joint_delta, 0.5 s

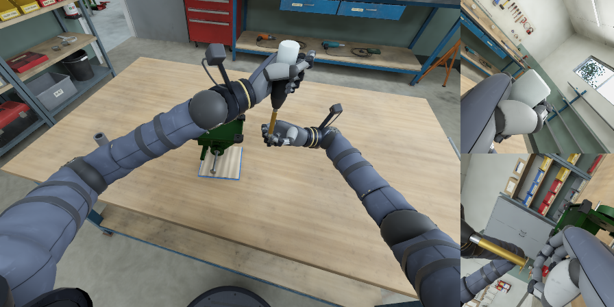R joints 46 21 -43 56 143 -86 2, 518 -43 242, -77 60 22, 61 79 1, 0, tips 18 38 106, 19 51 108, 7 45 63, -10 43 56, -22 42 51. L joints 56 25 -56 113 22 -23 125, 516 -110 441, -7 -99 8, -99 6 -16, 0, tips 36 -63 103, 19 -34 73, 6 -33 73, -9 -28 69, -21 -28 68. Torso joints 690. Base. Head 7 50. Camera 127 10 637, 64 8 -77, 12 -99 0

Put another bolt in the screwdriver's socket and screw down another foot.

R502504503515500508512500t502514492i504485488m500499501r500500500l501499501 L505502498502503497499500t498490493i501490480m500489480r499486480l499487479 B500500500
